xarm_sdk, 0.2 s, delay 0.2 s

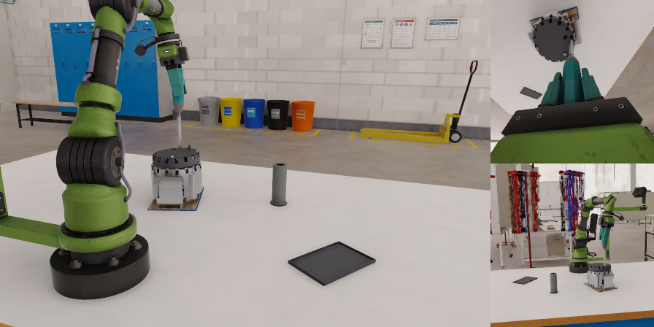R 455 76 301, 5 -20 -98, 96 29 -2, 36. Camera -504 -452 383, 91 31 -26, 33 -94 1
arm.set_servo_cartesian([455.3, 76.4, 300.7, -179.0, 12.0, 107.2])
arm.set_gripper_position(324)

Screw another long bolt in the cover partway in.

arm.set_servo_cartesian([454.7, 76.6, 299.8, -178.8, 11.8, 107.3])
arm.set_gripper_position(3)
